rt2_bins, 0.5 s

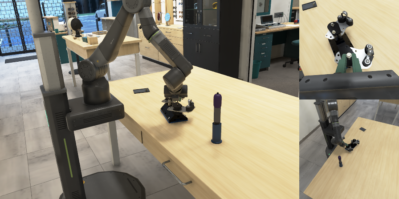R 410 -268 132, 42 58 -70, 81 -58 1, 13. Base. Camera -254 -1373 619, 39 85 -35, 90 -44 -7

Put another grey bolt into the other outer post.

0 128 131 123 128 128 128 254 128 128 128
